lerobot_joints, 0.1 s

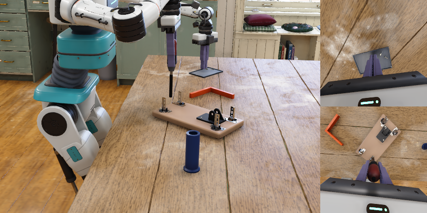R joints 84 45 -71 121 -89 105 80, 387 -172 214, 5 -1 -100, -9 -100 0, 33. L joints 63 59 -71 74 -101 81 -32, 503 435 27, 0 -3 -100, 72 69 -2, 2. Torso joints 344. Base. Camera 485 -1640 619, -9 93 -36, 100 10 1
{"right_j1.pos": 84.4, "right_j2.pos": 44.7, "right_j3.pos": -70.8, "right_j4.pos": 120.5, "right_j5.pos": -88.7, "right_j6.pos": 104.8, "right_j7.pos": 80.1, "right_grip.pos": 26, "left_j1.pos": 62.5, "left_j2.pos": 58.6, "left_j3.pos": -70.7, "left_j4.pos": 74.4, "left_j5.pos": -100.9, "left_j6.pos": 81.4, "left_j7.pos": -32.0, "left_grip.pos": 1, "t1.pos": 343.5, "forward.pos": 0.0, "left.pos": 0.0, "turn_left.pos": 0.0}

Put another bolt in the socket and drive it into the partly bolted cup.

{"right_j1.pos": 93.0, "right_j2.pos": 42.5, "right_j3.pos": -75.7, "right_j4.pos": 118.2, "right_j5.pos": -83.1, "right_j6.pos": 102.9, "right_j7.pos": 81.7, "right_grip.pos": 0, "left_j1.pos": 62.1, "left_j2.pos": 60.7, "left_j3.pos": -69.2, "left_j4.pos": 77.4, "left_j5.pos": -93.1, "left_j6.pos": 81.1, "left_j7.pos": -37.0, "left_grip.pos": 0, "t1.pos": 343.1, "forward.pos": -0.2, "left.pos": -0.1, "turn_left.pos": 0.0}
